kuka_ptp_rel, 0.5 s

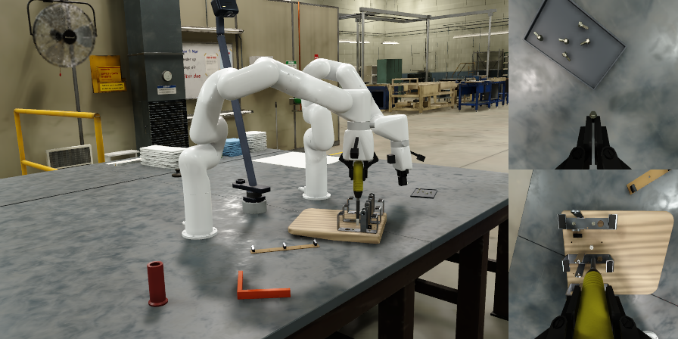R joints 21 20 26 97 -10 66 115, 464 56 205, 0 -1 -100, -90 -44 1, 33. L joints -59 -7 25 153 2 28 19, 362 544 80, 6 8 -100, 82 -57 0, 3. Camera 1361 -1286 538, -71 68 -19, 69 72 -4

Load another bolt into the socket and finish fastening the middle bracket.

R: PTP_REL {A1 0.00, A2 0.06, A3 -0.02, A4 0.00, A5 -0.03, A6 -0.07, A7 -0.01}
R: GRIP(0.0)
L: PTP_REL {A1 15.35, A2 -8.63, A3 -7.57, A4 8.00, A5 15.39, A6 -2.85, A7 -44.93}
L: GRIP(0.0)
